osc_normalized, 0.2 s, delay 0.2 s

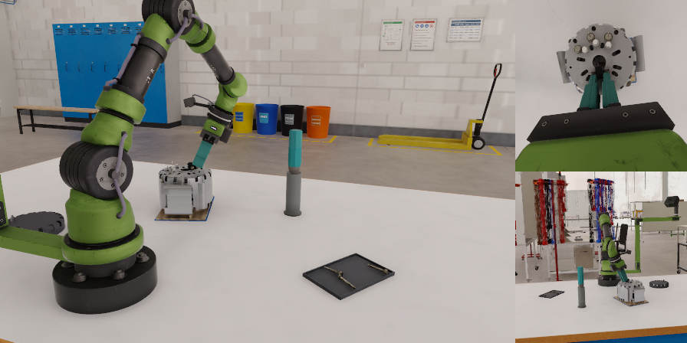R 413 29 132, -14 40 -91, 94 33 0, 11. Camera -504 -452 383, 91 31 -26, 33 -94 1

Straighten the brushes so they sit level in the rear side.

[0.000, 0.000, -0.010, 0.000, 0.000, 0.000, 0.82]
